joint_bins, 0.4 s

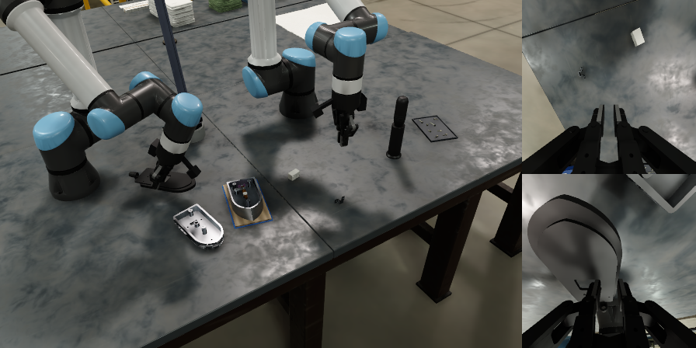R joints 26 1 128 103 99 -12, 285 -203 83, -33 -33 -89, 65 -76 4, 24. L joints 1 -1 118 117 90 76, 501 277 171, 0 0 -100, -97 26 0, 14. Camera 1306 -400 865, -70 36 -62, 49 87 -5

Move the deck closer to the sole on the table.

142 154 122 140 128 123 1 128 128 128 128 128 128 40
